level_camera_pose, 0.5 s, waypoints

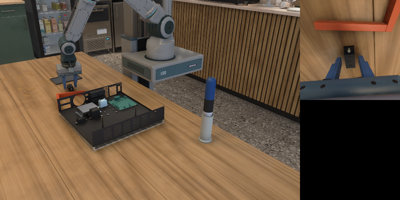R -397 519 1247, -13 96 24, -89 0 -46, 40. Base. Camera 1304, 0 43 90, 100 0 0
R401630562487596524411500454040 B500500500

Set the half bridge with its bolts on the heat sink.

R401631562487596524411499455040
